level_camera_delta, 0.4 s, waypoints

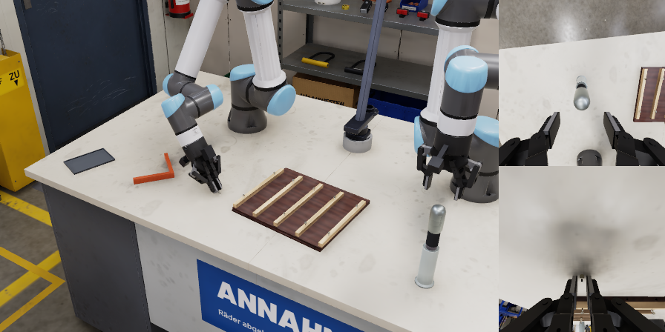R -128 999 1474, 42 85 -32, 60 0 80, 13. L 421 734 1058, -1 100 1, -78 -1 62, 63. Camera 1026, -1 54 84, 100 2 0

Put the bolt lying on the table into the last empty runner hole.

R500501500500500500487 L500500500500500499500
